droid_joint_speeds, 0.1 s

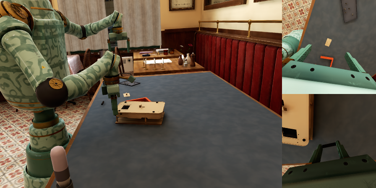R joints 39 34 -56 114 93 -128 97, 374 -156 108, 0 0 -100, 17 -99 0, 45. L joints 34 73 -19 116 131 -135 7, 380 417 285, 0 0 -100, 97 26 0, 110. Torso joints 373. Base. Camera 475 -1046 465, 2 95 -31, 100 -4 -6

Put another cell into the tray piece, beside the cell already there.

[0.37, -0.64, -0.28, -0.53, 0.01, -0.08, 0.90, 0.68, 0.00, 0.01, 0.00, 0.01, 0.00, 0.00, 0.00, 0.00, 0.000, 0.000, 0.000, 0.00]
